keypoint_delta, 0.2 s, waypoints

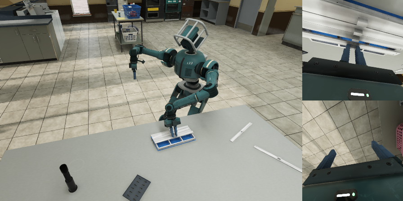R -152 738 1476, -1 100 0, 10 0 -99, 110. L 169 949 927, 17 87 -47, 94 0 35, 17. Base. Camera 999, 0 57 82, 100 0 0

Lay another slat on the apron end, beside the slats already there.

L500504501483499495515499506
